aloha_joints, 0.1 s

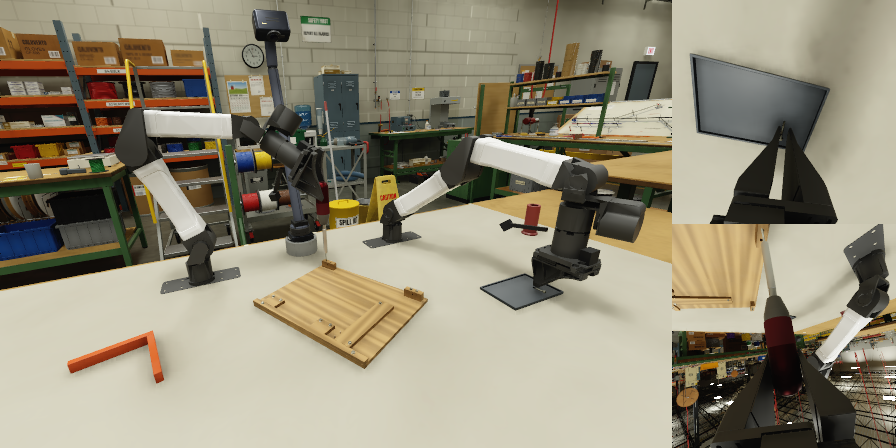R joints 83 -21 117 32 115 18, 160 25 972, 50 67 -55, -80 60 0, 35. L joints -15 54 47 79 90 -13, 485 424 784, -1 1 -100, -3 100 1, 10. Camera 891 -222 1161, -88 34 -33, 38 93 -5
[-0.259, 0.948, 0.826, 1.373, 1.578, -0.228, 0.14, 1.447, -0.372, 2.036, 0.559, 2.000, 0.308, 0.46]

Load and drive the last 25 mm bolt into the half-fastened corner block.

[-0.257, 0.937, 0.854, 1.351, 1.579, -0.229, 0.14, 1.447, -0.372, 2.040, 0.552, 2.000, 0.308, 0.33]
